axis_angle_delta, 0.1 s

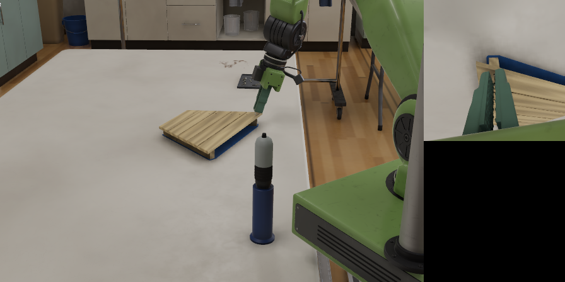R 747 -111 798, 13 27 -95, -91 41 -1, 6. Base. Camera -514 810 1381, 78 -48 -39, -53 -85 -2

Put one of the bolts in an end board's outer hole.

position: 0.0 0.0 -0.2; gripper: 0.0
